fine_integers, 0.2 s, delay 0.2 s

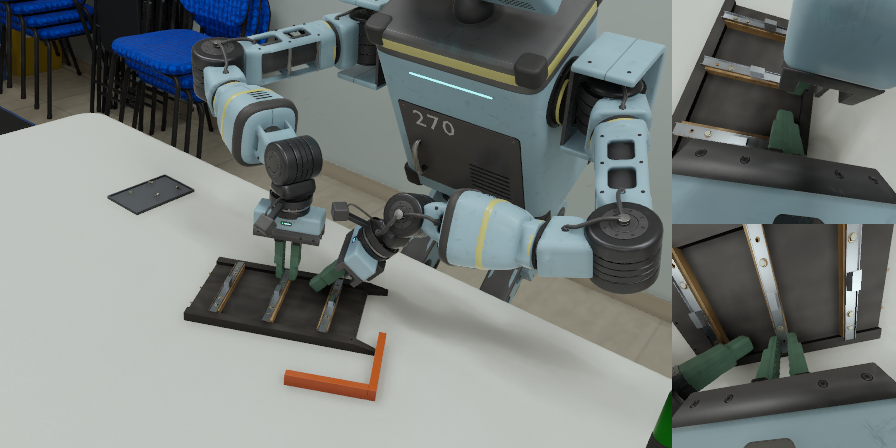R 494 -77 791, 0 0 -100, 47 -88 0, 12. L 473 -22 784, 32 -58 -75, -88 -47 -1, 0. Base. Camera 1244 572 1461, -70 -51 -50, -63 77 8
49390,-7696,79137,30439,7579,-19,1210,47344,-2237,78402,22667,-13588,8664,0,0,0,0

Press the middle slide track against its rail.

49550,-7696,79037,30467,7647,-70,0,47368,-2176,76525,22914,-13624,8291,38,-1,12,5
